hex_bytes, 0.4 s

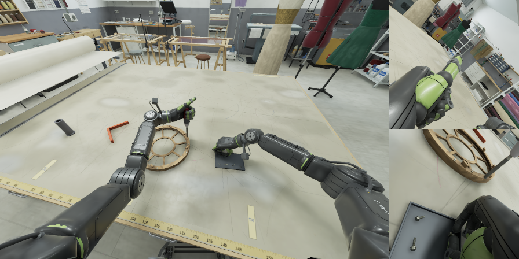R 143 608 407, -7 100 3, -93 -7 36, 0, tips 18 36 105, 18 58 107, 7 44 73, -10 40 66, -21 39 59. L 18 392 490, 92 5 -38, -38 5 -92, 0, tips 65 -95 79, 23 -33 64, 5 -31 65, -11 -30 66, -29 -45 76. Base. Head 0 45. Camera 1366, 0 71 70, 100 0 0

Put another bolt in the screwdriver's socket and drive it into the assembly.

800800800800800800FFF8008277F38007D87F18018007D08008007DE80D80D7E57FD7FC7FE800800800FFF800800800800800800800800800800800800800800800800800800800800
